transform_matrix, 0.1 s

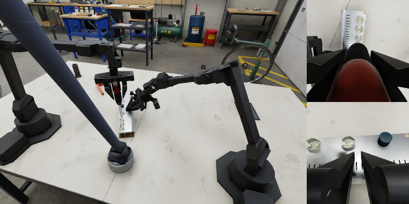R 258 71 52, -27 65 -71, 92 38 0, 8. L 179 72 186, -2 -3 -100, -42 91 -1, 35. Camera -310 -211 571, 77 20 -60, 26 -97 1
right matrix: -0.274 0.923 -0.270 0.258 0.652 0.385 0.653 0.071 0.707 0.003 -0.707 0.052; gripper: 0.008
left matrix: -0.906 -0.423 -0.024 0.179 -0.423 0.906 -0.026 0.072 0.033 -0.013 -0.999 0.186; gripper: 0.035

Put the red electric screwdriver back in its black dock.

right matrix: -0.274 0.923 -0.270 0.258 0.652 0.384 0.654 0.071 0.707 0.003 -0.707 0.052
left matrix: -0.906 -0.423 -0.024 0.179 -0.422 0.906 -0.026 0.072 0.032 -0.013 -0.999 0.187; gripper: 0.024
